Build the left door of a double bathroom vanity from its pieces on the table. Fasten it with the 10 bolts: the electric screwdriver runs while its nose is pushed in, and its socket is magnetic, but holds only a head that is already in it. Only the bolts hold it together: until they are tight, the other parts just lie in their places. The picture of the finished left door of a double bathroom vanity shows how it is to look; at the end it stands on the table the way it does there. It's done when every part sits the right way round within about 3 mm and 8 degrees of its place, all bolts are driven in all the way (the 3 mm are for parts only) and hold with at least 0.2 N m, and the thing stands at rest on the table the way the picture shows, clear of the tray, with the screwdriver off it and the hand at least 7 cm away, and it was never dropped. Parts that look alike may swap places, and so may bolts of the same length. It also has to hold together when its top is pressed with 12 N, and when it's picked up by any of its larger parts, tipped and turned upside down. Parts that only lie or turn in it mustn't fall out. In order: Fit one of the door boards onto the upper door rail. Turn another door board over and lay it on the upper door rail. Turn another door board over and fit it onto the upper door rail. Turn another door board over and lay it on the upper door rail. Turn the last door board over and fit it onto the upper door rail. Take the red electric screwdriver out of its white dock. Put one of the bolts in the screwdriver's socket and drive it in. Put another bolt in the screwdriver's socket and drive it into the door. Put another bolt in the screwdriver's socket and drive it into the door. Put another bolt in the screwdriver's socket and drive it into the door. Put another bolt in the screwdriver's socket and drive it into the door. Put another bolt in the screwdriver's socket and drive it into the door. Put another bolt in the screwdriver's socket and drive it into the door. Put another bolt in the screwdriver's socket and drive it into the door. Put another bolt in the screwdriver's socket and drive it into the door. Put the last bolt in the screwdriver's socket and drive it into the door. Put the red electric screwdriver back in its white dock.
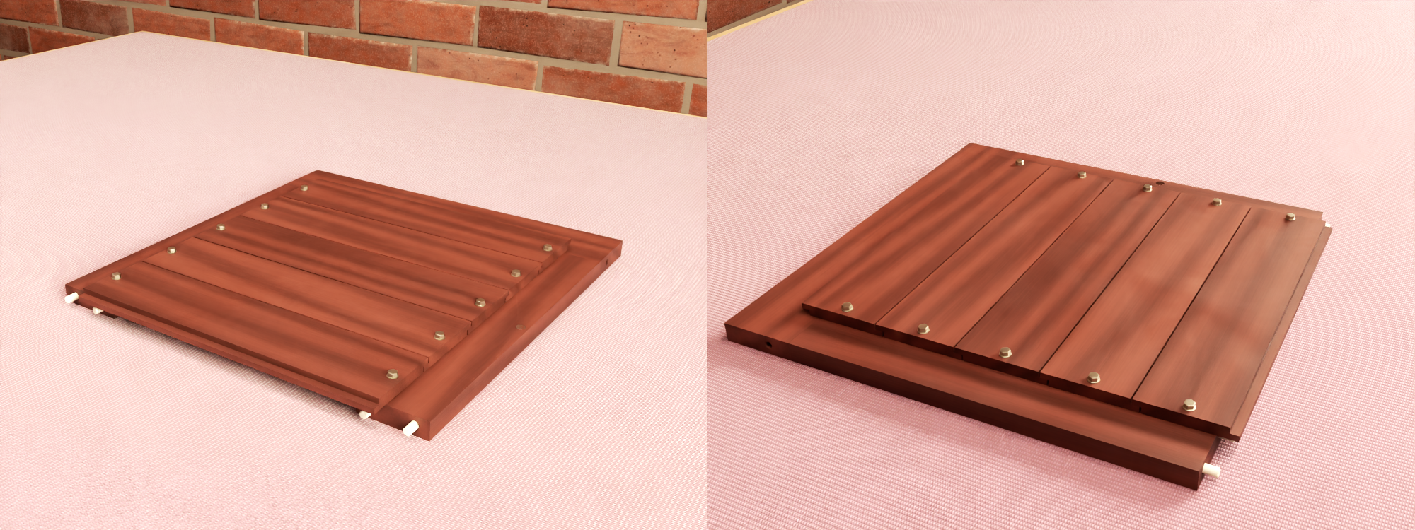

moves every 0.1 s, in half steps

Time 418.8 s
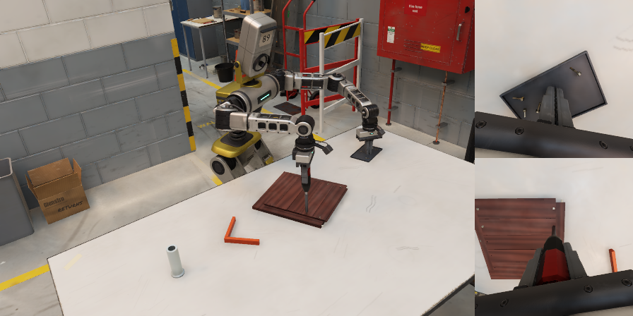C529 R542698558500600501465500406032e475642585 L634742670500600498401500488001e610672737

hold
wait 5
R500502500 L500496500
R500504500 L499488501500498500500
R501502499 L496476499499494501500
R500500497 L491468492496488507500
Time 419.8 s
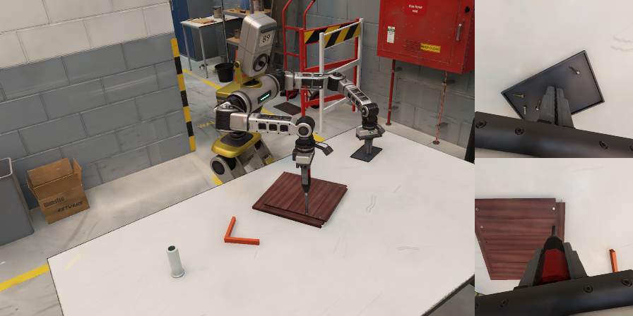C529 R542699558500600501465501406032e476642585 L634740670500600497401499486001e610671738

R499500501 L483466483493476516500
R497500503 L474466478491464524500
R500498503 L465468472487454531500
L461470468485448536500
R503498500 L461470465488446538500
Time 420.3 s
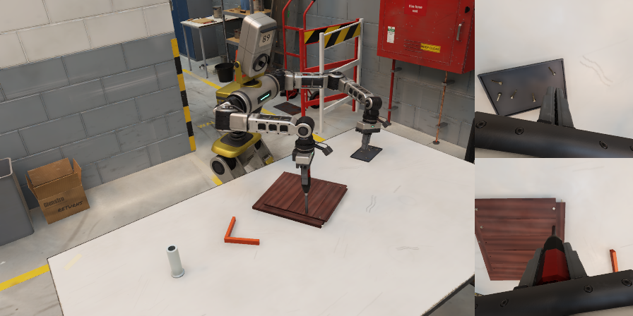C529 R542700558500600500465500406032e475642585 L626731663479596484415474454001e610671739

L461470465491448541500
R500498497 L461472465494450544500
R499498499 L461474465495450545500
R497498500 L461474465498452548500e500510503
R497498503e493498502 L460476467501454551500
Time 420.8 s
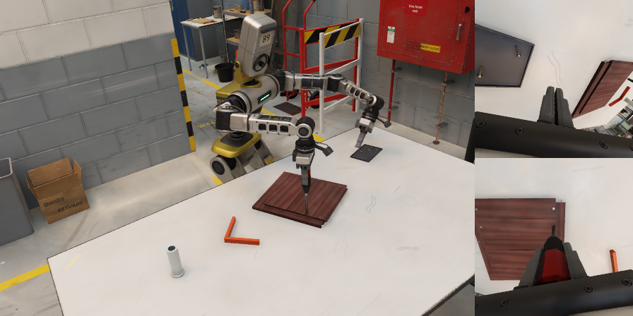C529 R542700558500600501465501406032e475643585 L615724654454581463464445425001e610674740

R500498503 L461478468504458551500
R503498503 L460480470507462554500
R503500500 L460484467510464556500
R503498497 L460482467511466558500
R500498497 L461482468511470558500
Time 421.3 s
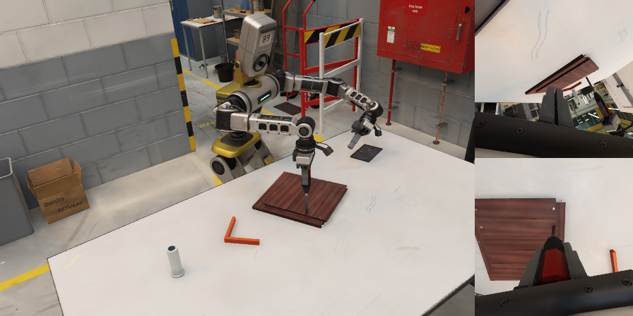C529 R542700558499600501465500406032e476642585 L604718645435556448523449417001e609680738

R497498497 L464484468513472559500
R499500499 L463486470516476562500
R500502503499502499500 L461488471516482562500
L467490474515486556500
L474492478514488546500
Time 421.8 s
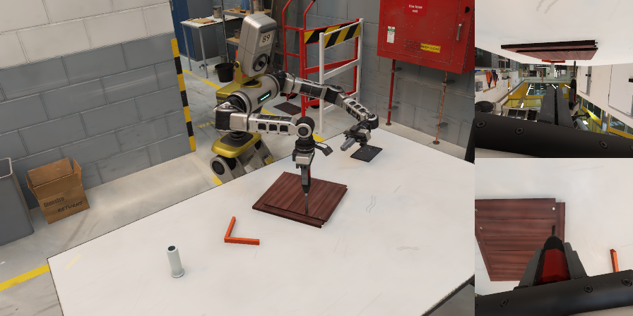C529 R542700558500600500465500406032e475642585 L594714637424524439559486421001e606688735

L483494483508490532500
L490496490505494518500
L496498496503498508500
hold
hold
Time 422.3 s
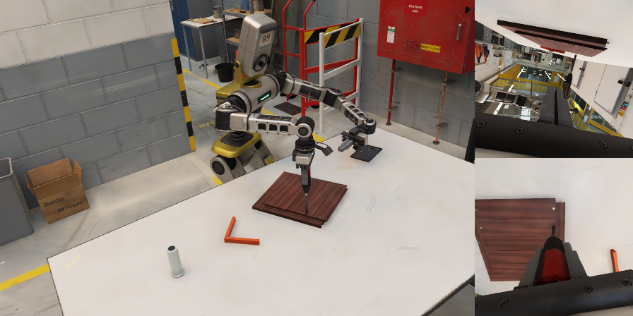C529 R542700558500600500465500406032e475643585 L591713634424514436564500423001e605691734

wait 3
R501506499
R500512497
R499514499
hold
hold
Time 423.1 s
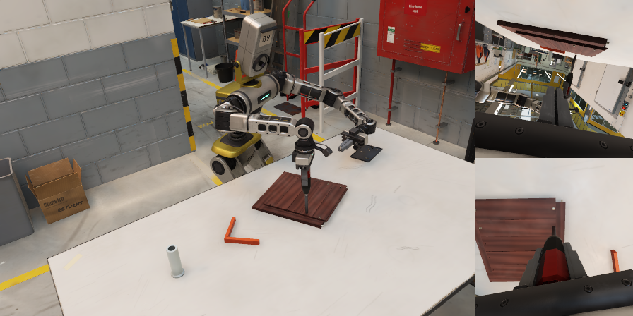C529 R542701558500600500465500406032e475643585 L591713635424514436564500423001e605691734

hold
hold
R501510499
hold
hold
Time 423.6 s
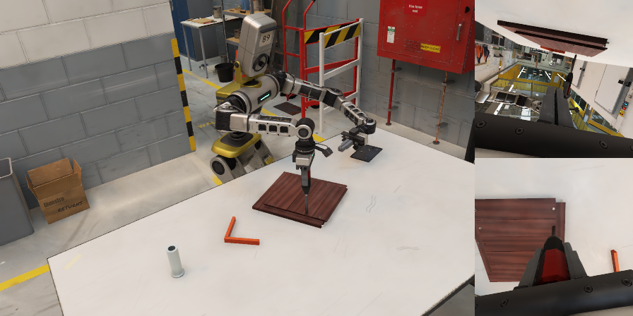C529 R542701558500600500465500406032e475643585 L591713635424514436564500423001e605691734

hold
hold
hold
R499510499
hold
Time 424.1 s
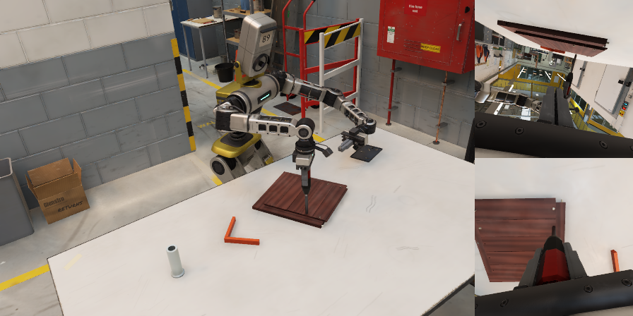C529 R542701558500600500465500406032e475643585 L591713635424514436564500423001e605691734

hold
hold
R501510499
hold
hold
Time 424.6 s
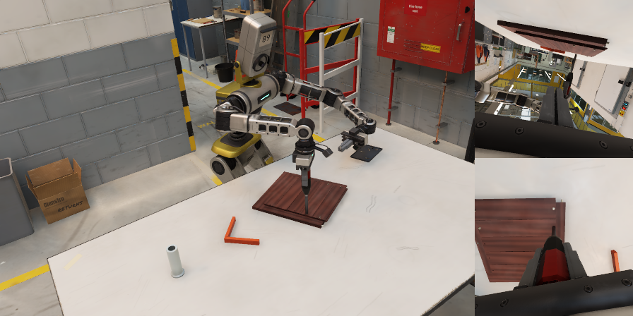C529 R542701558500600500465500406032e475643585 L591713635424514436564500423001e605691734

hold
hold
hold
hold
R500510500
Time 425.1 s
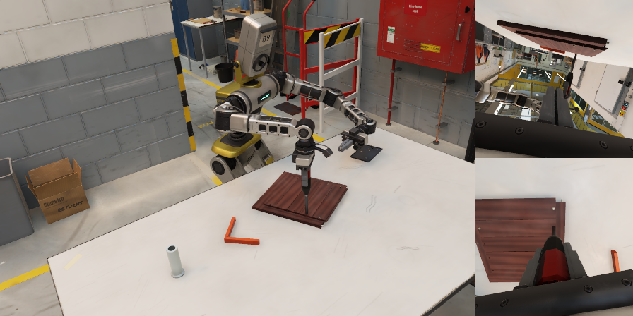C529 R542702558500600500465500406032e475643585 L591713635424514436564500423001e605691734

hold
hold
hold
R500510497
hold
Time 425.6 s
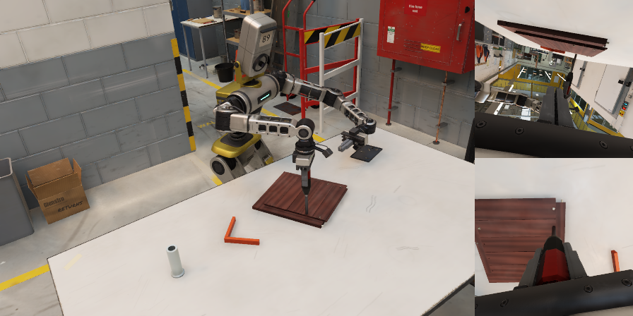C529 R542702558500600500465500406032e475643585 L591713635424514436564500423001e605691734

hold
hold
R500510500
hold
hold
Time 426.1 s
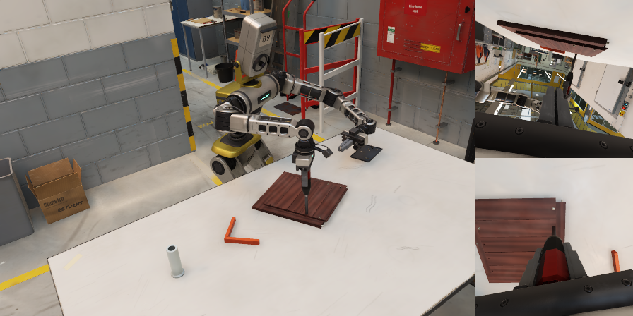C529 R542702558500600500465500406032e475643585 L591713635424514436564500423001e605691734

hold
hold
hold
hold
hold
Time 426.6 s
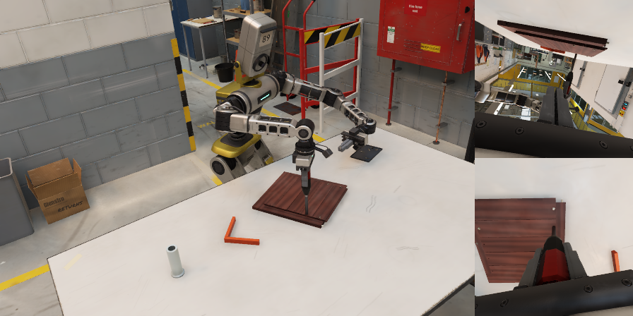C529 R542702558500600500465500406032e475643585 L591713635424514436564500423001e605691734

hold
hold
hold
hold
hold
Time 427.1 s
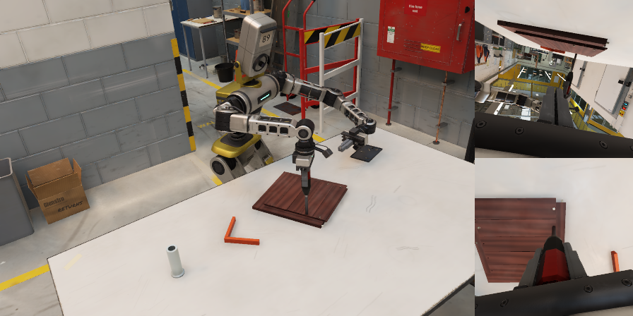C529 R542702558500600500466500406032e475643585 L591713635424514436564500423001e605691734

hold
hold
hold
R501506499
R501498499
R501496499
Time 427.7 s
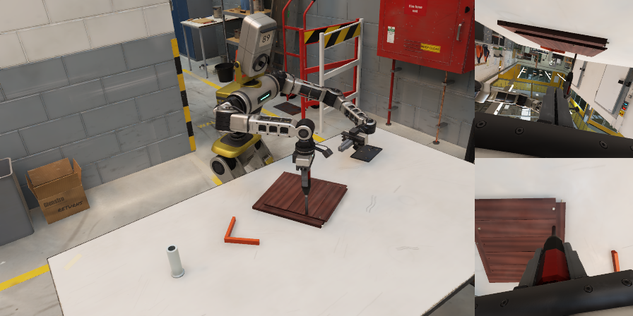C529 R542702558500600500465500406032e475643585 L591713635424514436564500423001e605691734

hold
hold
hold
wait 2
R500502500500498500500
R500502500500492500500
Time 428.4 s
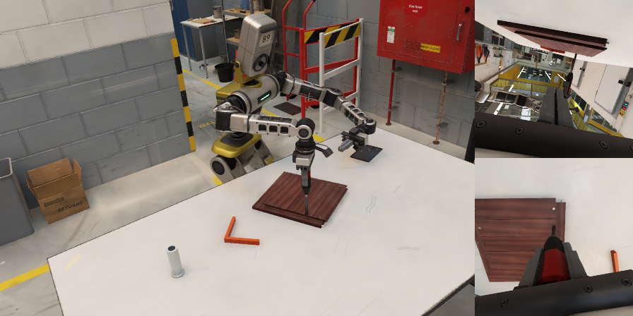C529 R542701558499600500466500406032e475643585 L591713634424514436564500423001e605691734

R500500500499490499500
R500494500
R500490500
R501486499500500500500
hold
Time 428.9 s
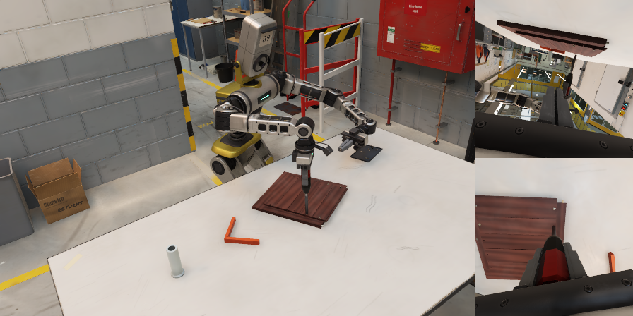C529 R542700558500600500469500405032e475643585 L591713634424514436564500423001e605691734

hold
R500498500
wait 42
R500494500
R500488503
R503480506
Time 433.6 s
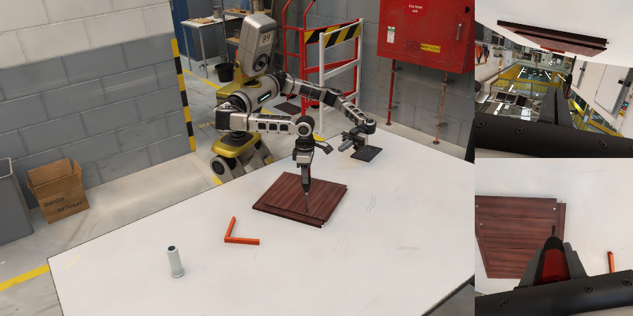C529 R542698558500600500469500405032e475642585 L591713634424514436564500423001e605691734

R506468511
R515460522
R526454542
R535456559500502500500e523470514
R544462570
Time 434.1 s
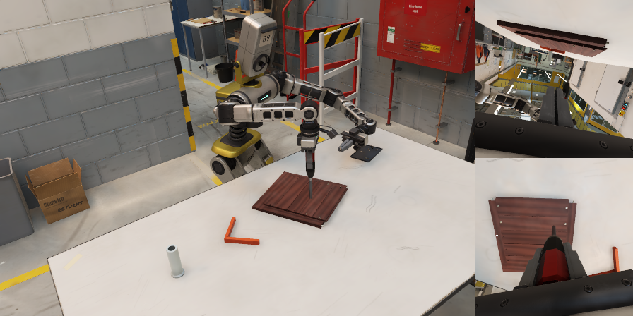C529 R549688569500600500469500405032e479637587 L591713634424514436564500423001e605691734

R550466575
R551464577500502500500
R551462577
R551464582501502499500e547470529
R553464587
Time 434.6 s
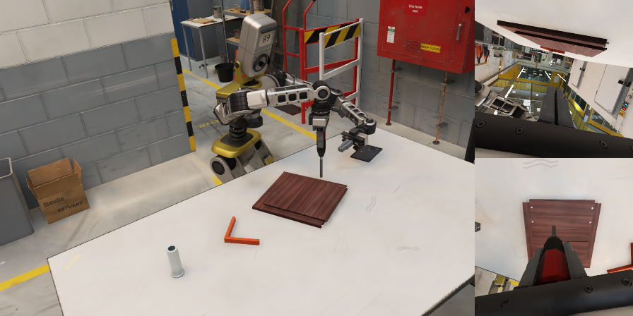C529 R563679591500600500467500406032e490630593 L591713634424514436564500423001e605691734

R553464587
R553464584500502500500
R554466582
R553468581500502500500
R553468581
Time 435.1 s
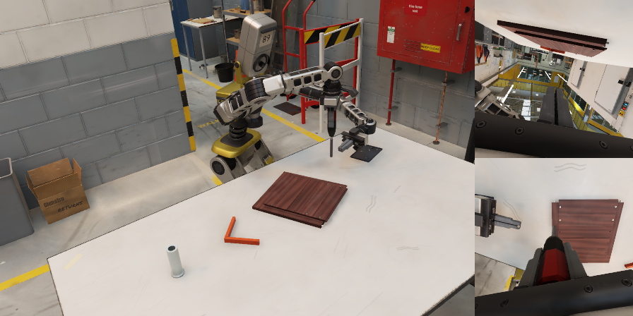C529 R578670613500600500466500406032e506625604 L591713634424514436564500423001e605691734

R551472580e555486558
R547480575
R541490564500502500500
R534504552
R525514540
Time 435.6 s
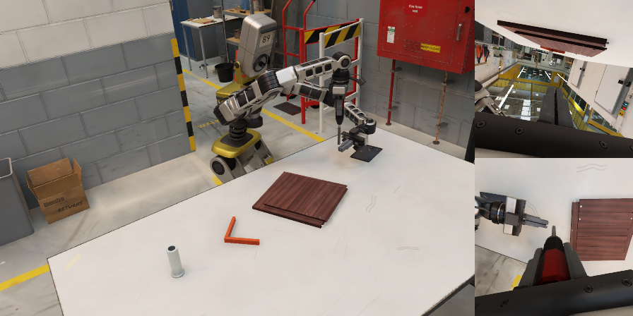C529 R590668631499600500465500406032e519623618 L591713634424514436564500423001e605692734

R518516528
R510514518
R504510510
R500506503
hold
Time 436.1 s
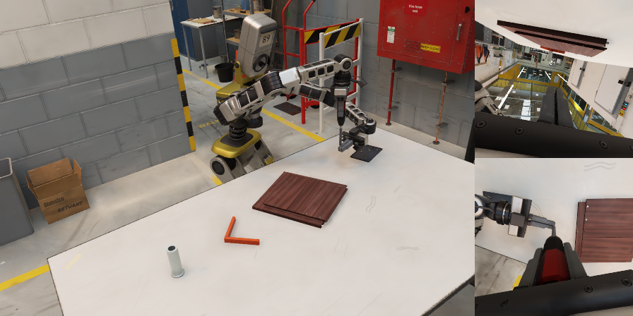C529 R592671635500600500465500406032e522625620 L591713634424514436564500423001e605692734

hold
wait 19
R500500500
R503506500
R501508499
hold
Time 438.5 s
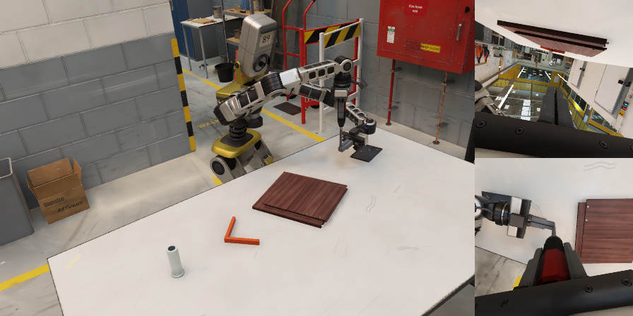C529 R592673634499600500465500406032e522626620 L592713634424514436564500423001e605692734

R499500501
R499498504
hold
R501498501
R501500501
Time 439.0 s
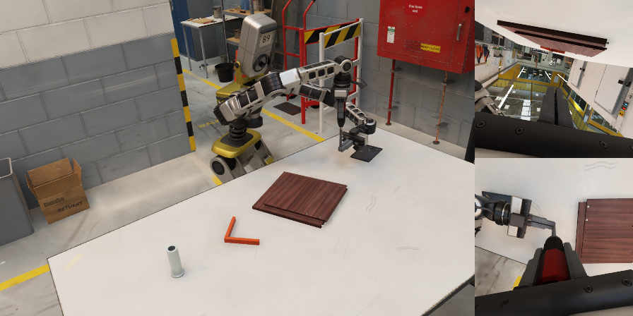C529 R592673635499600500465500406032e522626620 L591713634424514436564500423001e605692734

R500502500
R499504499
R500508500501500499500
R501510501 L497498500
R501514501
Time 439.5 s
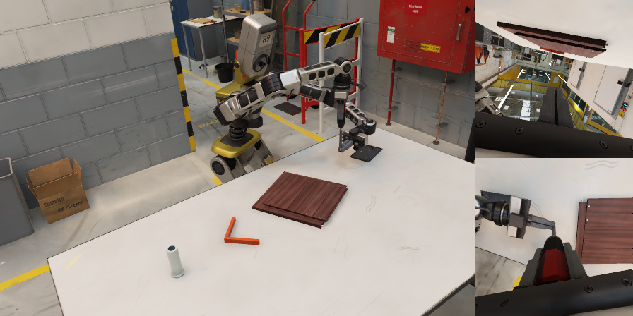C529 R592674635499600500465500406032e522626619 L591714635424515436564501424001e605692735

R503512503
hold
hold
hold
R500502500
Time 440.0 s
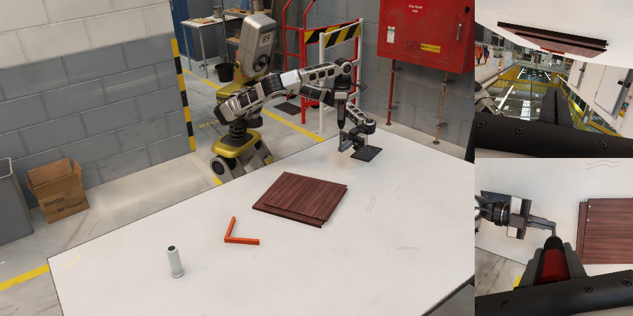C529 R592675635499600501465500406032e522626619 L591714635424515437564500423002e605691735

R500496500
R500494500
hold
R500500500
hold
hold
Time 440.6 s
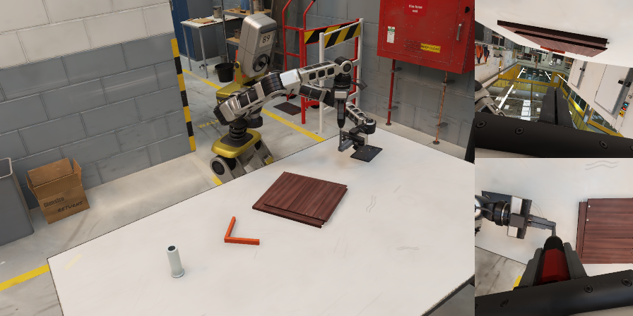C529 R592674635500600501465500406032e522626619 L591713634424514436564500423001e605691735

hold
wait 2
L500500500499500501500
hold
L500500500500500500514
L500500500500500500511
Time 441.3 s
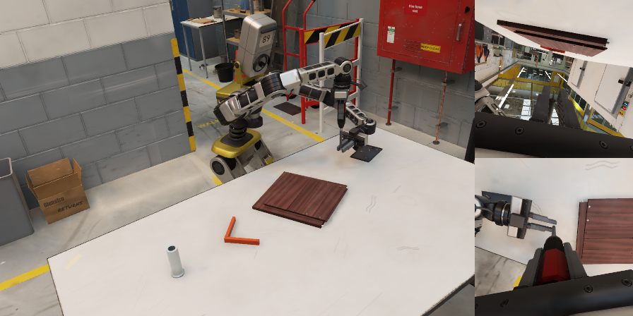C529 R592674635500600501465500406032e522626619 L591713634424514436564500423015e605692734

hold
hold
L500500503
R497496497 L503500506
R493496493 L512500511504500498500
R480500481 L525502521513498495500
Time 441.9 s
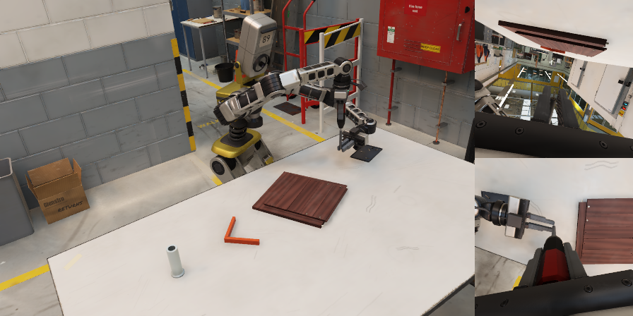C529 R592674634500600501465500406032e521626618 L592713636424515436564501423012e605691735

R465504464 L537506530522494491500
R451508442e448490450 L546514539539492485500
R439514428 L553518546553488482500
R432518421 L556522551559484479500
R429518421 L558526555560480477500
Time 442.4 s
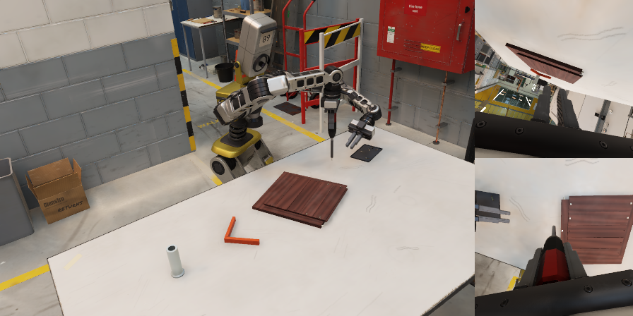C529 R578678618500600501465501406032e506625604 L606717647435549442573519434012e610677742

R429516421 L559528557560476477500
R432516421 L562530559559474473500
R432520421e430514463 L564530561557470472500
R433522419 L564530561553468471500
R433520419 L564530561550466468500
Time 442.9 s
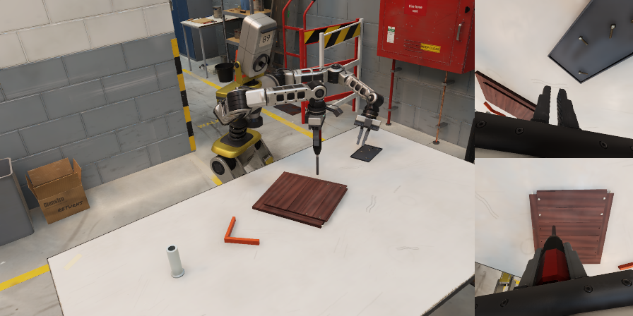C529 R558683596500600501465501406032e486630592 L623725663466588466592525470012e611662745

R432518421 L564530558549466466500
R430518419 L556528551542466468500
R432518418e437524484 L548524546533472471500
R433518422 L533516532524480478500
R438518429 L519510518514488486500
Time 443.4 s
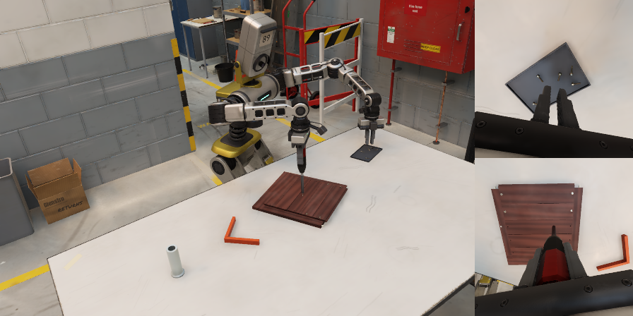C529 R539689574500600501465501406032e468637587 L637732676498600495600502503012e610654741

R449522446 L509506508
R465524464 L503500503501498499496
R483522481
R494518492
R500512500
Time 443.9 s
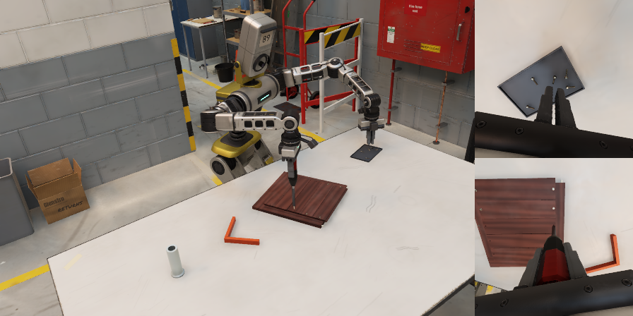C529 R531696565500600501465501406032e462642586 L638733677501600497600499505006e610654740

hold
R499500501
hold
R500498500
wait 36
R501500499 L500506500
